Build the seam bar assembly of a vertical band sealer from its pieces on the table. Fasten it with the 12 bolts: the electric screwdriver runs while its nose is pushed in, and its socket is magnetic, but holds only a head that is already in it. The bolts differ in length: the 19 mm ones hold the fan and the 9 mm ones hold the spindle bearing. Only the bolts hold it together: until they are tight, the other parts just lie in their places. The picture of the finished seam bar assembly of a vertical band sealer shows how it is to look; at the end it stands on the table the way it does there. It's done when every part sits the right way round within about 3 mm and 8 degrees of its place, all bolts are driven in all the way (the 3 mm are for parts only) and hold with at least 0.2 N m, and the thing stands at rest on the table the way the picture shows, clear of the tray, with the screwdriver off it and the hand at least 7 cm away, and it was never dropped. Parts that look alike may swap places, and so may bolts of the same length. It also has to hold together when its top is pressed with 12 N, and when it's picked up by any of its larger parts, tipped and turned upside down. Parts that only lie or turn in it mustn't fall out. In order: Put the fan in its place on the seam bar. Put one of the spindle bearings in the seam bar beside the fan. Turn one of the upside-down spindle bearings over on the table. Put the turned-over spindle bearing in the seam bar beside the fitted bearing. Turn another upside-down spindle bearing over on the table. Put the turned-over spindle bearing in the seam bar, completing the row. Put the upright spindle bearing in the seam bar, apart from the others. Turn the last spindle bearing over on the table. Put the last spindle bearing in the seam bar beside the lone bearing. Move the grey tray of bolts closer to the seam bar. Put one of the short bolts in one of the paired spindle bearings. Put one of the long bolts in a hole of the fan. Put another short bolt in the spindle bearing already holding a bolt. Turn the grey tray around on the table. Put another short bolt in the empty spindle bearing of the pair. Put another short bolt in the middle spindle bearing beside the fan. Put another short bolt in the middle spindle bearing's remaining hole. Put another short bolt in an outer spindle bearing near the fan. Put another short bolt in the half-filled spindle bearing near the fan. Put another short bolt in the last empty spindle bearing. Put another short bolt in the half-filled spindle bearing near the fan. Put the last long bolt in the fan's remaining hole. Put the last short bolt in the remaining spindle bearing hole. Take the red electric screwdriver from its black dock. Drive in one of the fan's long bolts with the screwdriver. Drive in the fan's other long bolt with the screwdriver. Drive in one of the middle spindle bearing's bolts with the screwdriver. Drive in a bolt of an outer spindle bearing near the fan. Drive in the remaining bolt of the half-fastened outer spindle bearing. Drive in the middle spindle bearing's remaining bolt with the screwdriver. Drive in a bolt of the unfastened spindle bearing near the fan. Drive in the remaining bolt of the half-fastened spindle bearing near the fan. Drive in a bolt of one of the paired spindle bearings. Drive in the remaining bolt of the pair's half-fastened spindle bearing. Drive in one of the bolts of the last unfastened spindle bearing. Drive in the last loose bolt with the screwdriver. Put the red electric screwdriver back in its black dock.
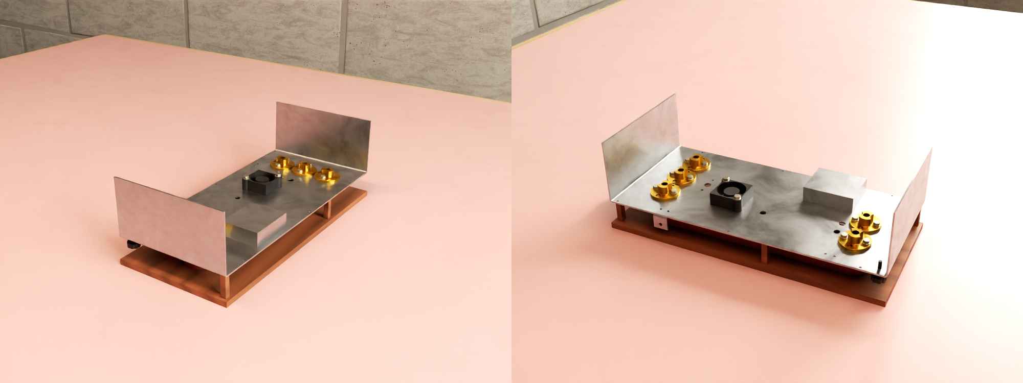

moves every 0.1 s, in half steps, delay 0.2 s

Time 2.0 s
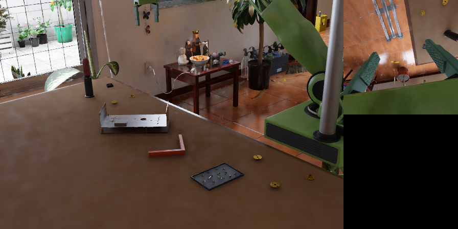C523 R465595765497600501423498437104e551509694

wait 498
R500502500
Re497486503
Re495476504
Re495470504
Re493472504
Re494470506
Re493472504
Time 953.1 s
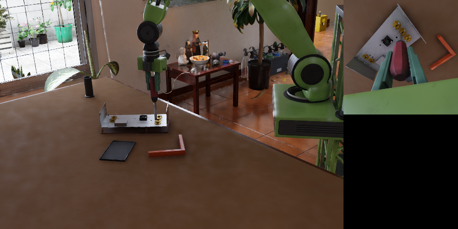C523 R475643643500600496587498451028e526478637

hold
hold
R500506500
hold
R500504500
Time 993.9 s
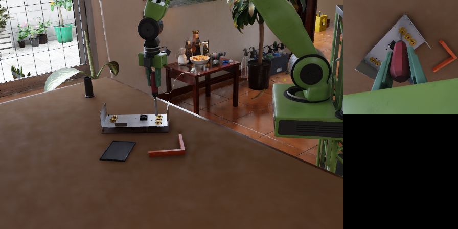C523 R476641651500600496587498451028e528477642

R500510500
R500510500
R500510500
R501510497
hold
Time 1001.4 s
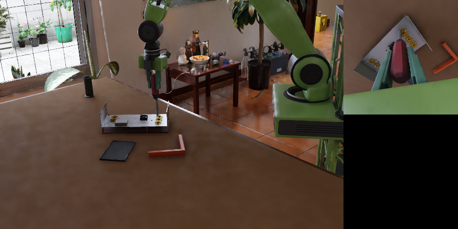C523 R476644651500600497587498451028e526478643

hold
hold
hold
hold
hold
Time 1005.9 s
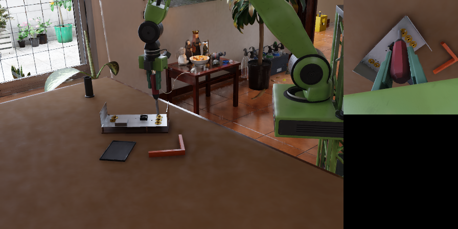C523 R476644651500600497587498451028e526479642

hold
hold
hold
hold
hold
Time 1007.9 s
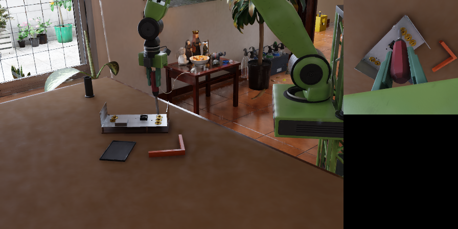C523 R476640651500600496587498451028e529476642

R500494500
hold
hold
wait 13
R500494500
R500488500
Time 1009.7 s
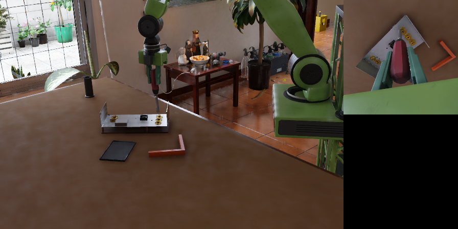C523 R476638651500600496587498451028e530475642

R500482500498500501500
R500478500496500501500
R500480500495500504500
R500486500495500504500
R500498500495500504500
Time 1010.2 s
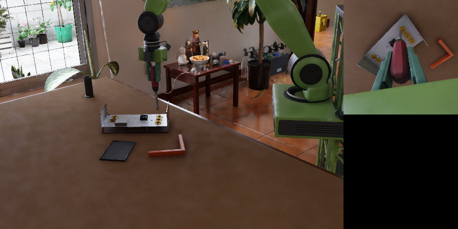C523 R476634651499600494587498451028e534473642

R500508500493500504500
R500512500
R499514498496500501500
R499512498
R500508500
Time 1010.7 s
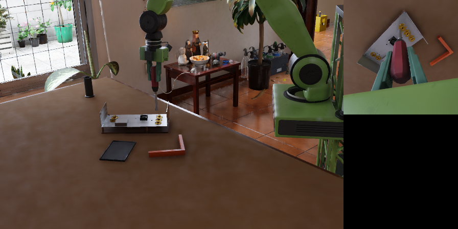C523 R476636651496599490587499451028e533474644

hold
hold
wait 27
R500500500
R500502500
R501506497
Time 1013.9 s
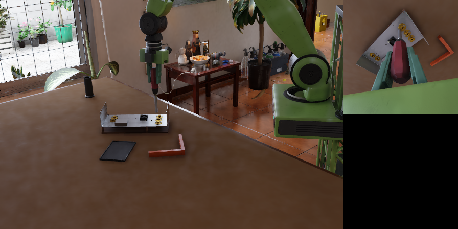C523 R476638651496599489587499451028e532475644

R501508497
R499510498
R498510501
R500508500
R500506500
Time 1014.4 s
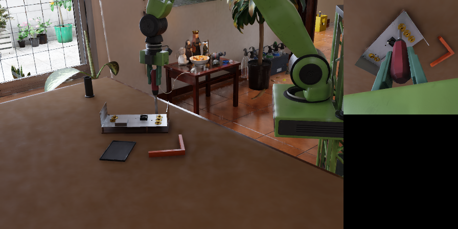C523 R476640651496599489587499451028e530476645

R500506500
R500506500
R501506502
R500506500
R500508500
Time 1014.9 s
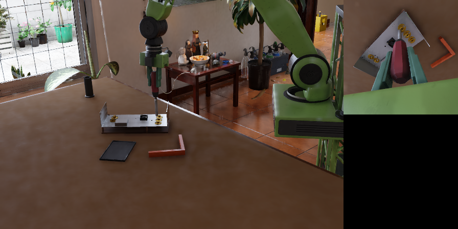C523 R476641651496599489587498451028e529477645

R500510500
hold
R500506500
hold
R501506502
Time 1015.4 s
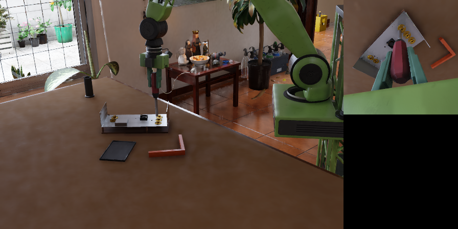C523 R476642651496599489587498451028e528477645

hold
R500506500
hold
hold
R500506500
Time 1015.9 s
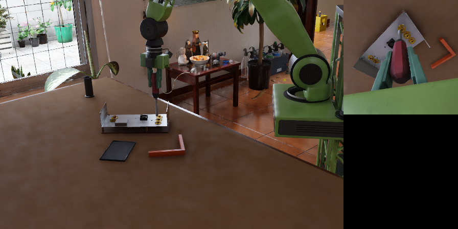C523 R476642651496599489587498451028e528477645

hold
hold
R499506498
hold
hold
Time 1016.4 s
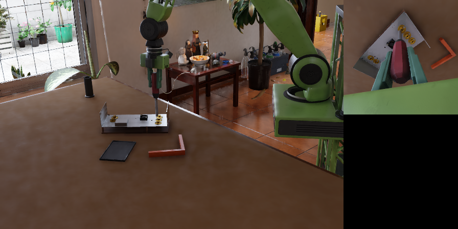C523 R476643651496599489587499451028e528477645

R500506500
hold
hold
hold
hold
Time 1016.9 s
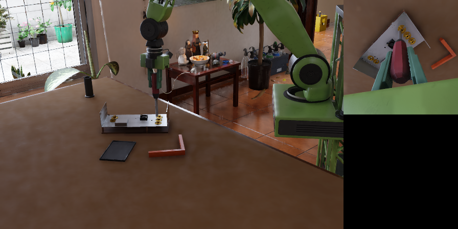C523 R476643651496599490587499451028e528477645

hold
R499506498
hold
R500506500
R500506500
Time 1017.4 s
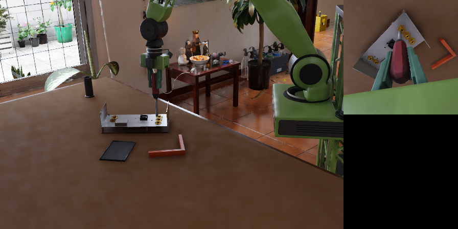C523 R476643651496599490587499451028e528477645

hold
R499508498
hold
hold
hold
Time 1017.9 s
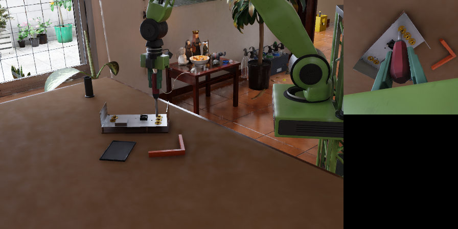C523 R476643651496599490587499451028e527478645

hold
hold
hold
hold
hold
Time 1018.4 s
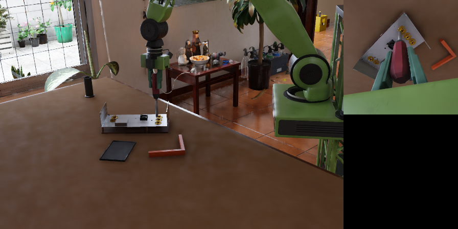C523 R476643651496599490587499451028e527478645

hold
hold
hold
hold
hold
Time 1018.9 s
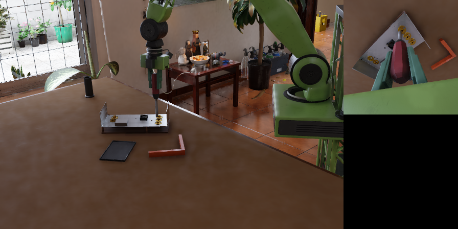C523 R476643651496599490588499452028e527478645

hold
hold
hold
hold
hold
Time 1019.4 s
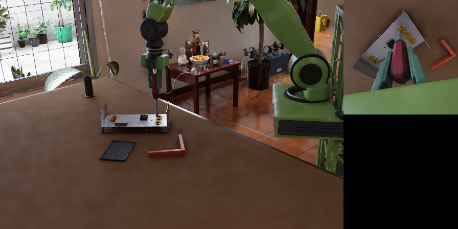C523 R476643651496599489587498451028e527478645

hold
hold
hold
R500506500
hold
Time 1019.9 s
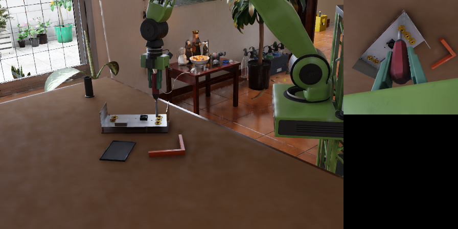C523 R476643651496599489587498451028e527478645

hold
hold
hold
hold
hold
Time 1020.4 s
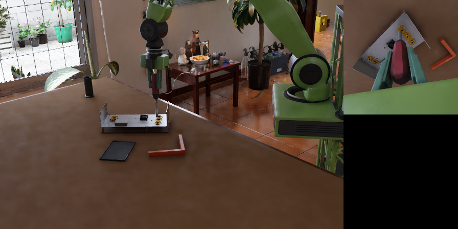C523 R476643651496599489587498451028e527478645

hold
hold
hold
hold
hold
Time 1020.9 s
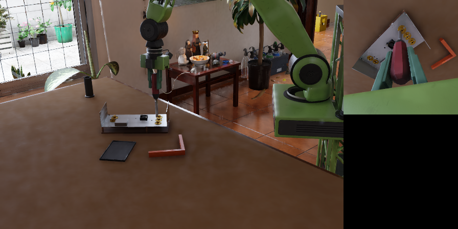C523 R476643651496599489587498451028e527478645

hold
hold
hold
R500506500
hold
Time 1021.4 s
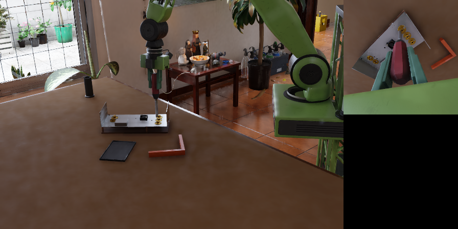C523 R476643651496599489587498451028e527478645

hold
hold
hold
hold
hold
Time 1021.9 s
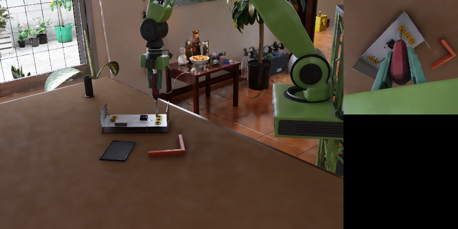C523 R476643651496599489587498451028e527478645

hold
hold
hold
hold
R500504500
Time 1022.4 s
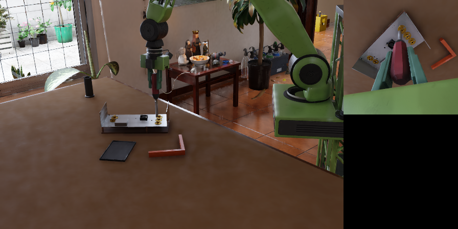C523 R476643651496599489587498451028e527478645

hold
hold
hold
hold
hold
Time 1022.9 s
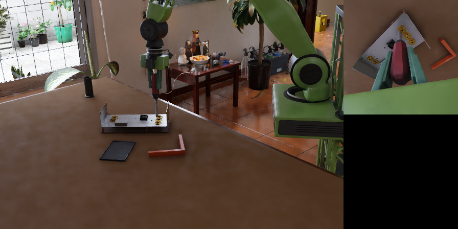C523 R476643651496599489587498451028e527478645

hold
R500506500
hold
R500504500
hold
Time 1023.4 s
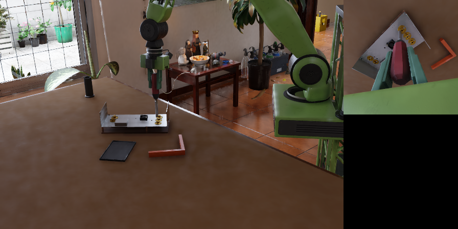C523 R476643651496599489587498452028e527478645

R501500502
R499494503
R501484502
R500476500
R498470501
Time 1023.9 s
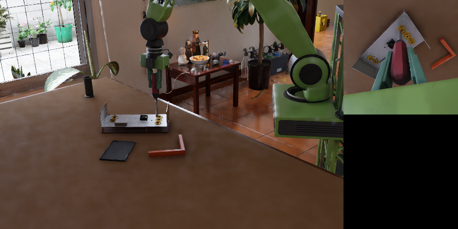C523 R476643651496599489587498451028e529477645

R489472499
R472472497
R455468492
R434474491
R419482492
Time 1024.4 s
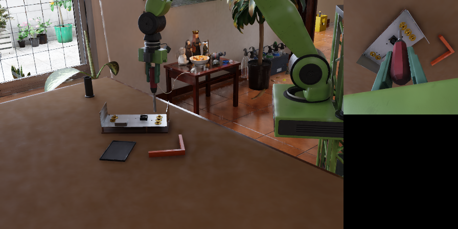C523 R472635651496599489587498451028e532474643

R410492491
R409496489
R411500486
R416504489
R428512493
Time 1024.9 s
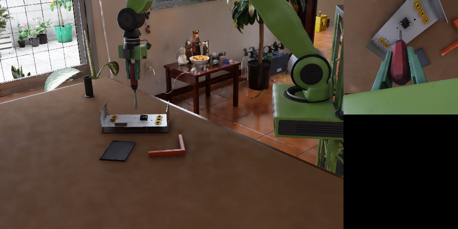C523 R450632648496599489587498451028e522481641

R441520495
R459524497
R472524497
R485518499
R493512498
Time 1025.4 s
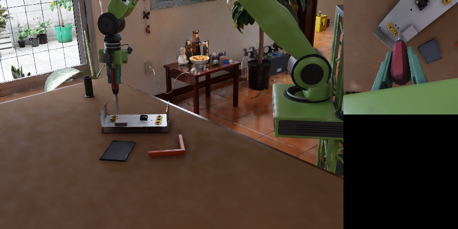C523 R434637647496599489587498451028e512489641

hold
hold
R500498500
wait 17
R500500500
R501502502
R501504502
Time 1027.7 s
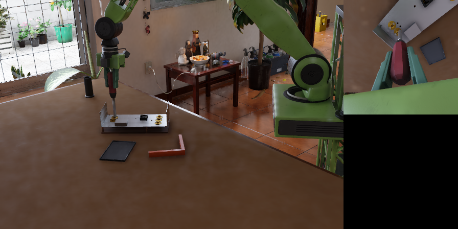C523 R433639646496599489587499451028e510490641

R501506502
R500508500
R502508499
R502506499
R500504500
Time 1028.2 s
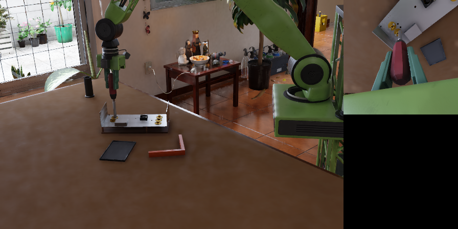C523 R433641647496599489587499451028e509491641

R500504500
R500508500
R500510500
R500510500
hold
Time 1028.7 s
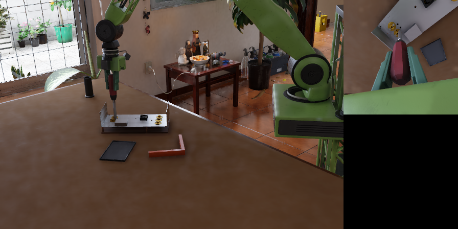C523 R433642646496599489587499451028e509492641

R500508500
R500510500
hold
hold
hold
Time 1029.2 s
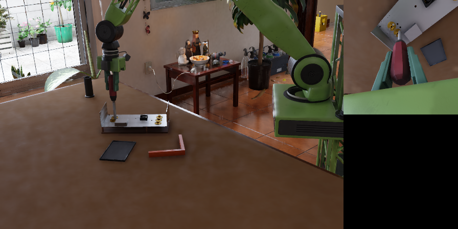C523 R433642646495599489587499451028e509492641

hold
hold
hold
hold
hold
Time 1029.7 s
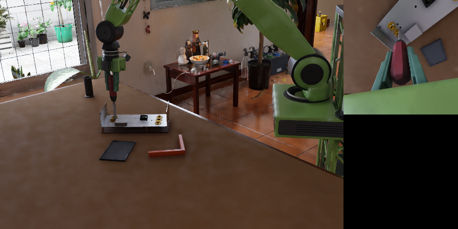C523 R433643646495599489587499451028e509492641

hold
hold
hold
R500508500
hold
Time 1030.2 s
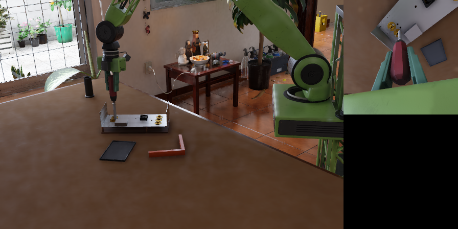C523 R433643646495599489587499451028e509492641

hold
hold
hold
hold
R500508500
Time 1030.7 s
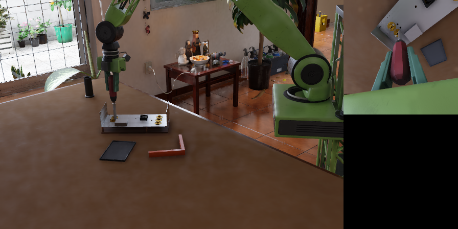C523 R433643646495599489587499451028e508492641

hold
hold
hold
hold
hold
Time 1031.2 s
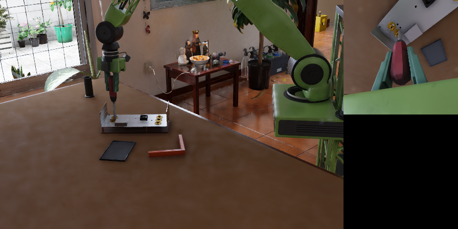C523 R433643646496599489587498451028e508492641

hold
R500508500
hold
hold
R502506499
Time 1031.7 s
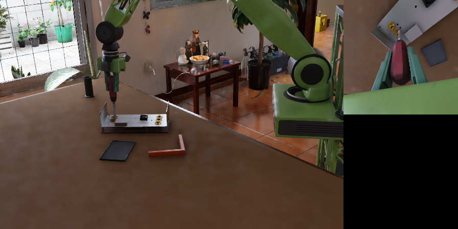C523 R433643646496599489587498451028e508493641

R502508499
hold
R502508499
hold
hold
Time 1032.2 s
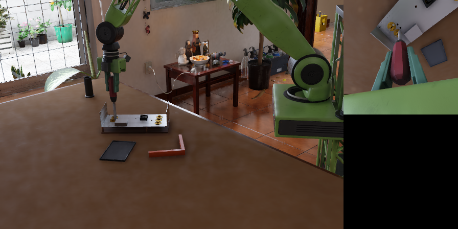C523 R433643646495599489587499451028e508492641

hold
hold
hold
hold
hold
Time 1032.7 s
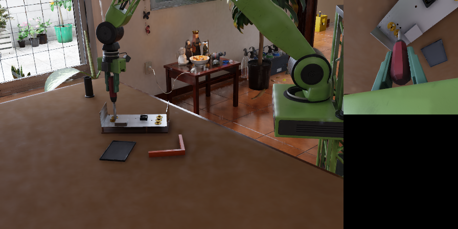C523 R433643646495599489587499451028e508492641

hold
hold
hold
hold
hold
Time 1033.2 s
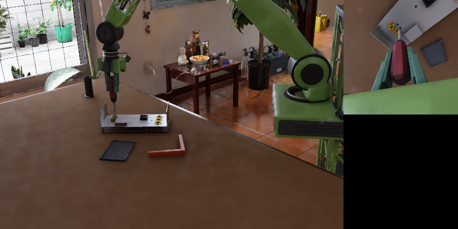C523 R433643646495599489587499451028e508492641

hold
hold
hold
hold
hold
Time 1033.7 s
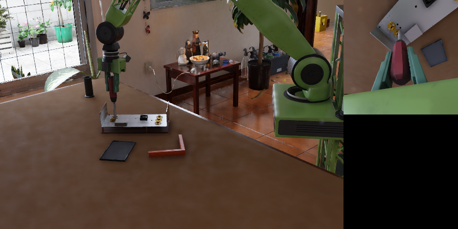C523 R433643646495599489587499451028e508492641

hold
hold
hold
hold
hold
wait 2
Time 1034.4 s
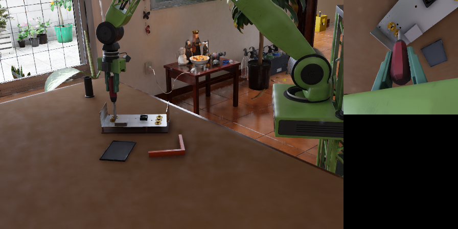C523 R433643646495599489587499451028e508492641

hold
hold
hold
hold
hold
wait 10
